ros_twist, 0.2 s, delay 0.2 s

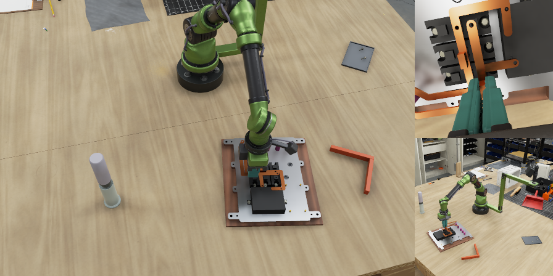R 487 37 78, 0 0 -100, 98 -22 0, 7. Camera 1047 -240 1033, -59 15 -79, 24 97 0

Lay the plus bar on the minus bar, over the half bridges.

twist: {linear: {x: 0.005, y: -0.001, z: -0.037}, angular: {x: 0.00, y: 0.00, z: 0.00}}
gripper: {position: 0.000}
